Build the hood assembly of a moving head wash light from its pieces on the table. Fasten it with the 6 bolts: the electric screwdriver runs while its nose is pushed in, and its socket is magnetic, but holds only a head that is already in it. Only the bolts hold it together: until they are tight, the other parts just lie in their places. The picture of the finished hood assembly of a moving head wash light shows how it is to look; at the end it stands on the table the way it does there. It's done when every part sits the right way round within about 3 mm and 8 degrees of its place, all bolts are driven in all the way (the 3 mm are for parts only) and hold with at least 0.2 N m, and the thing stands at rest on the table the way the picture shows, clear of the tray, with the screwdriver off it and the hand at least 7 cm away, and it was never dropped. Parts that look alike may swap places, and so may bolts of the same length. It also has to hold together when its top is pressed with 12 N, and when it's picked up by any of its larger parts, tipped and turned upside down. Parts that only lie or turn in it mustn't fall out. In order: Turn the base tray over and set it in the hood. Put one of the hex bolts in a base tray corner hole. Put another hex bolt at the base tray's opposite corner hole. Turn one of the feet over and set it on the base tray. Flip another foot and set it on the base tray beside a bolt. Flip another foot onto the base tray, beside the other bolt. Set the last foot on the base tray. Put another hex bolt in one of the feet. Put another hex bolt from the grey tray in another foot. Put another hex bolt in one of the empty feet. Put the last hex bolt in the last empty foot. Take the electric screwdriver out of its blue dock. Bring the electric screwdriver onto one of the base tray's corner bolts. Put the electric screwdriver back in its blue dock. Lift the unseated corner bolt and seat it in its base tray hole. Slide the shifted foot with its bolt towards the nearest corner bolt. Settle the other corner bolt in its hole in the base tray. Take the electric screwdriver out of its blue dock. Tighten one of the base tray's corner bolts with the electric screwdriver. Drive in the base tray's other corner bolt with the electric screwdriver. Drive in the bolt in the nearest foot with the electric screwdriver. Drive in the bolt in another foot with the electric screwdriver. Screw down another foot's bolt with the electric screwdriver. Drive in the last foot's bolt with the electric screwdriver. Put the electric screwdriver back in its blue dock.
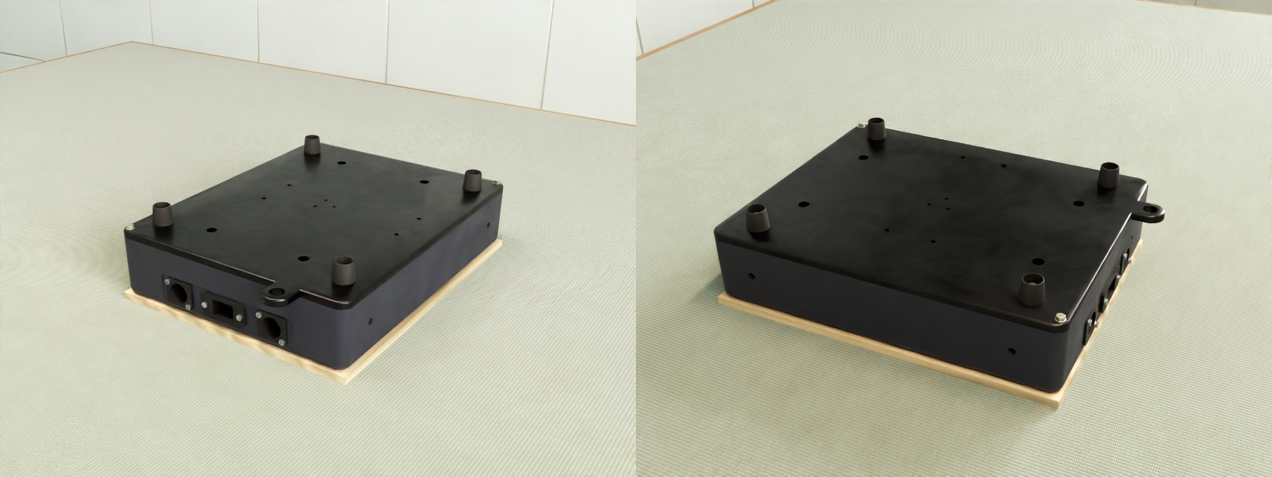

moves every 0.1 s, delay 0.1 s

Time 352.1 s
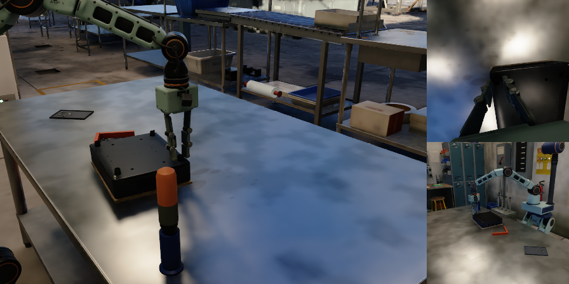C522 R477609500502600500421501439027e395509491

R500486499
R501486499
R501488500
R500491500
R500495501
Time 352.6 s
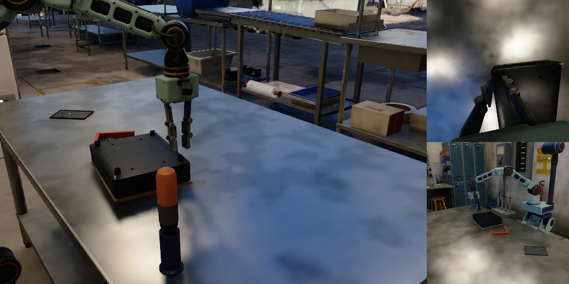C522 R478602500502600500421501439027e394507490

hold
hold
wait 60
B500503500
B500510500
B500517500
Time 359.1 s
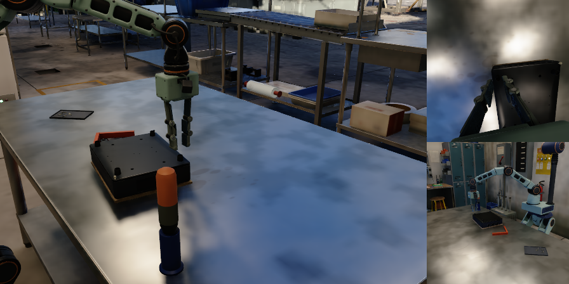C522 R478601500502600500421501439026e394507490

B500523500
B500528500
B500531500
B500533500
B500532500
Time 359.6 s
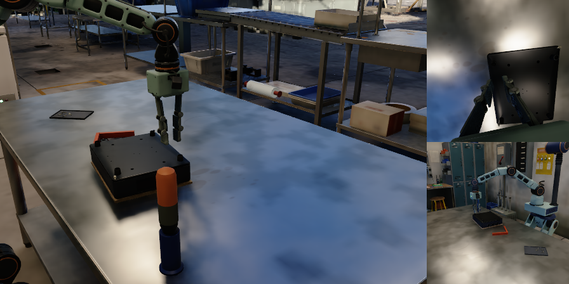C522 R470601511502600500421501439027e386507501

B500530499
B500525499
R500500499 B499520500
B499514500
B500507500
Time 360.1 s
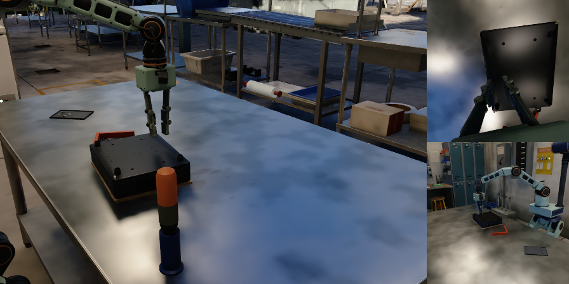C522 R461601523502600500420501439027e377507513

hold
hold
hold
hold
hold
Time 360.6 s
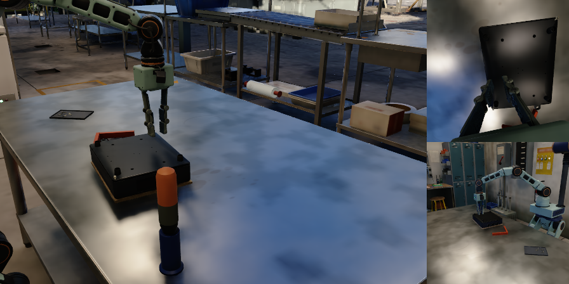C522 R460601524502600500420501439027e376507514

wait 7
R498500502500500500504
R495500506
R489499512
R482500520500500500497
R476500528
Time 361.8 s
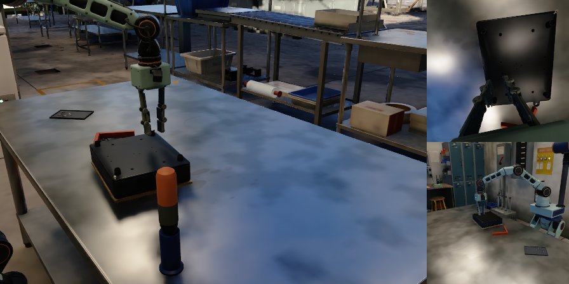C522 R457601527502600500420501439030e374505516

R472501534
R469501537
R468501538
R468501537
R467502537
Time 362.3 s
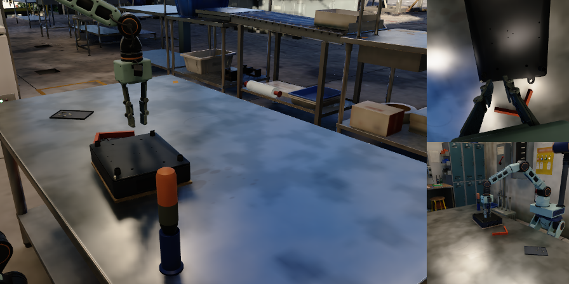C522 R442601545502600500421502439028e364497524

R466502538
R468503537
R468504538
R468505538
R469505537
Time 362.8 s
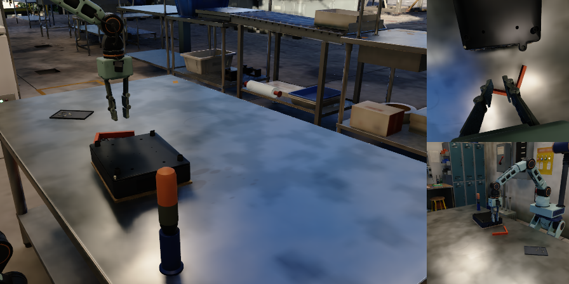C522 R424603565502600500421502439028e353492532

R469505535
R469505535
R468504536
R467503537
R466504537
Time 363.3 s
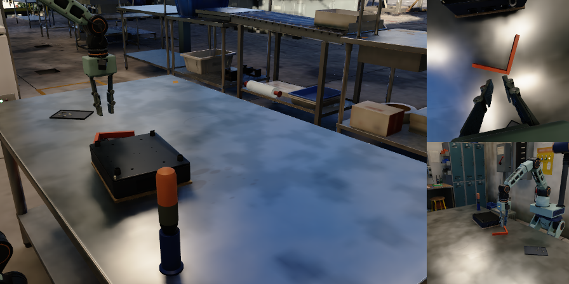C522 R404606587502600500421502439028e345491540

R467506537
R466506538
R467506538
R467507537
R468508538
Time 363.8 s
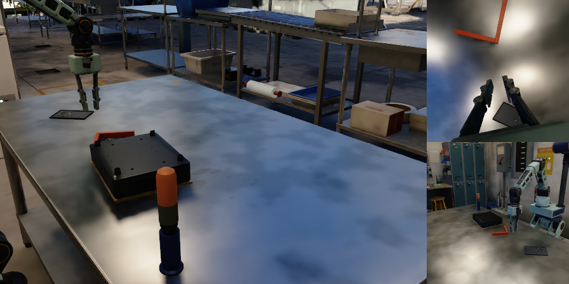C522 R386609607503600500421502439028e337494549

R469508538
R467507540500499501500
R468507538
R468507537
R469508537
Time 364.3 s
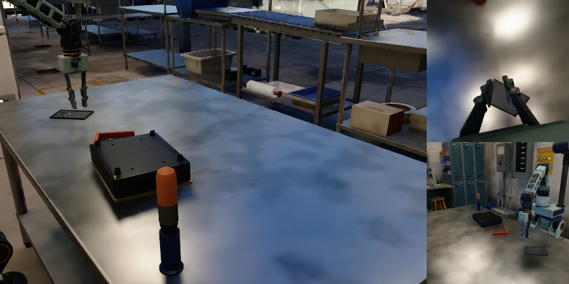C522 R368613628502600499421501439028e330502560

R470509536
R473511533
R478511526
R483511519
R489510512
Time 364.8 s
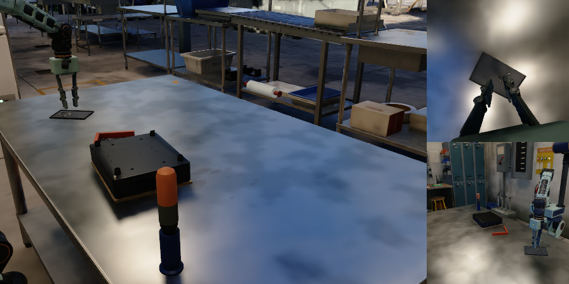C522 R355618644502600499421501439028e324513570

R496508505
R499506502
hold
hold
hold
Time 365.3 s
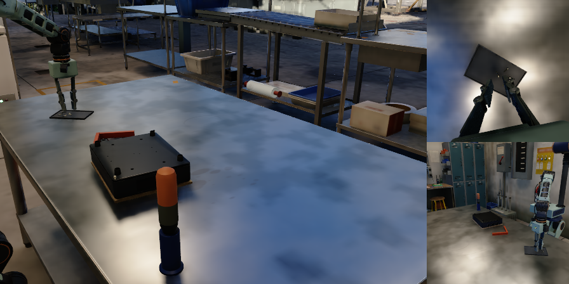C522 R352622648502600499421501439028e323517573

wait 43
R500500500500500500484
R499501499500499500500
R499502498500497500500
R498503498500495500500
R498505498500494500500
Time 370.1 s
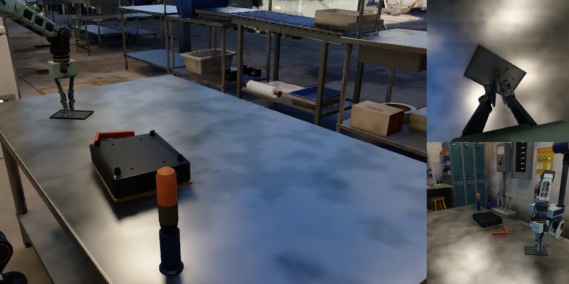C522 R352622647502600499422501438011e323516572

R498505499500494500500
R498505499500495500500
R499504499
R500503500
R501503500
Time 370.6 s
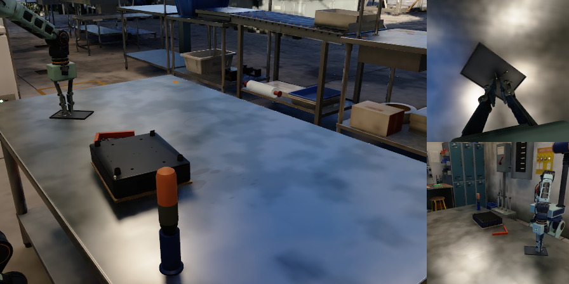C522 R351624646502600500428501430012e323516572

R500503500
R500503500
R500503500
R500503500
R500500500
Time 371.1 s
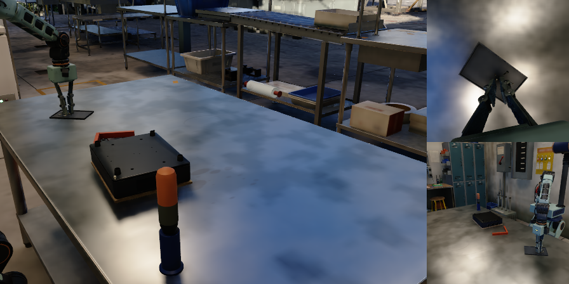C522 R351626646502600500428501430012e323517573

hold
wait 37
R500500499500500500488
hold
R500500500
hold
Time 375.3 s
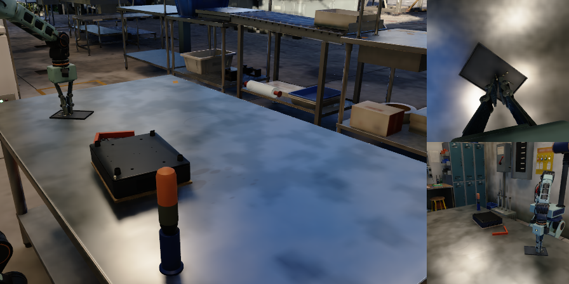C522 R351626646502600500428501430006e323517573

hold
hold
R500499500
R500496500
R501492498
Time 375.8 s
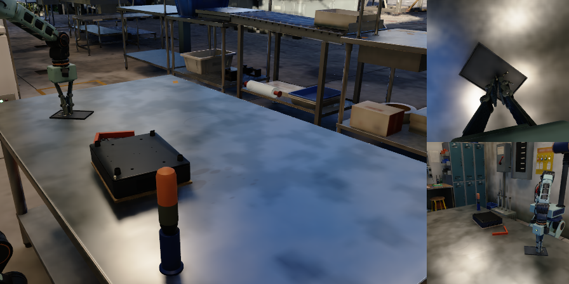C522 R351626646502600500428501430006e323517573

R503489494501501501500
R507487488503502502500
R511485479505504504500
R514485470507505507500
R518487463509507508500
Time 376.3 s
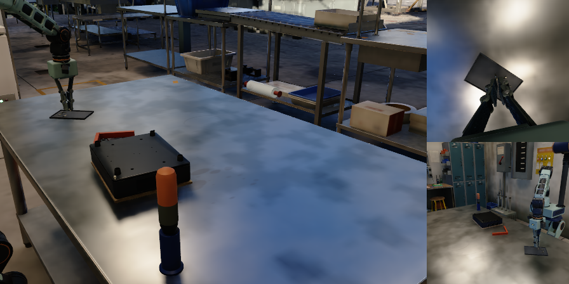C522 R354620641499600504426502433006e325508567

R520488459510508509500
R521489458511508509500
R522490457511508509500
R521490456511508508500
R520490457511507508500
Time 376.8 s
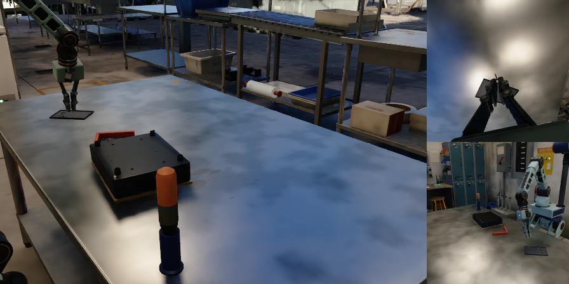C522 R366613616484595528416502446006e339491544

R520491457511507507500
R522492456512508507500
R521491457513508507500
R522491456513508507500
R524492457513507506500
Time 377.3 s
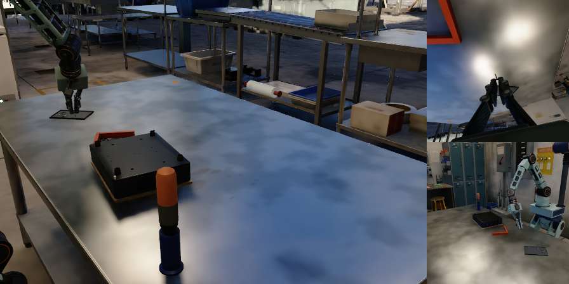C522 R377608593479583552408502460006e350484520

R524494458513507505500
R522496458513508505500
R521495457514508505500
R523494457514508504500
R522494458513508503500
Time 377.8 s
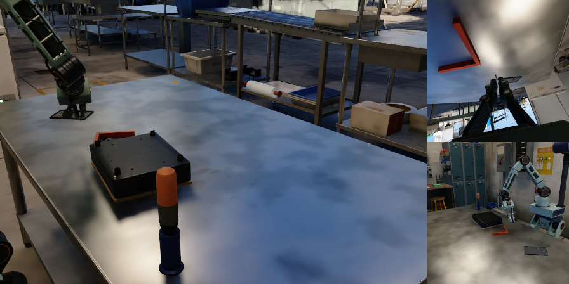C522 R388604572481567572404501473006e359486499

R523494458513508503500
R524495457514508503500
R524496456515507502500
R523496456515508502500
R524495455514508501500e511525459
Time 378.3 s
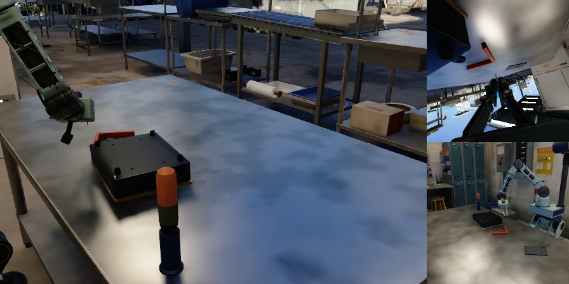C522 R402601546491542590401501490006e367494480

R522497457514508501500
R519500461513507500500
R515503469511506500500
R512504476508505500500
R508505484505504500500
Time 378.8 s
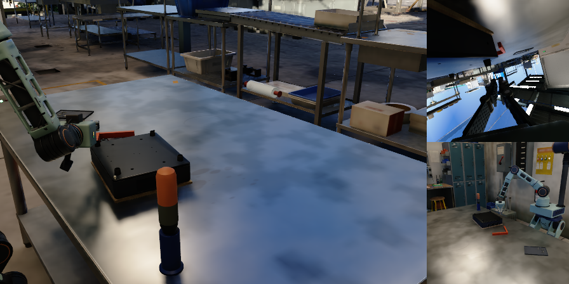C522 R413600525503520598400500503006e372508461

R503506492502502500500
R500505498
hold
hold
hold
hold
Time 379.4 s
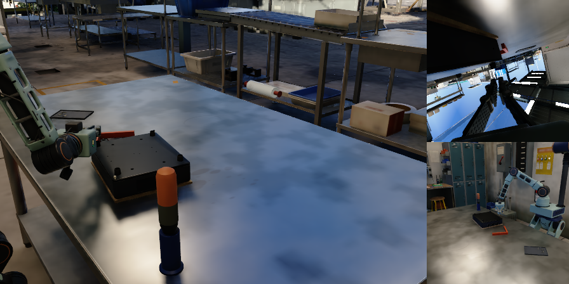C522 R414603522505517598400500505006e373513457

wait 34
R500502500501500500500
R501504499
R501505499
R500506499
R500506499
